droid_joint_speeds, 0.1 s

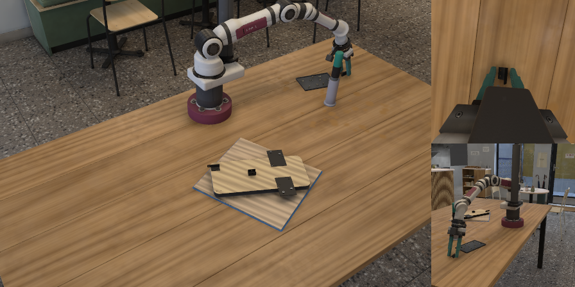R joints -79 71 50 -3 44 -32, 98 630 14, -2 37 -93, 100 6 0, 32. Camera 1183 -754 1045, -63 42 -65, 55 83 0

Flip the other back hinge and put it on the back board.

[0.00, 0.00, 0.00, 0.00, 0.00, 0.00, 0.64]
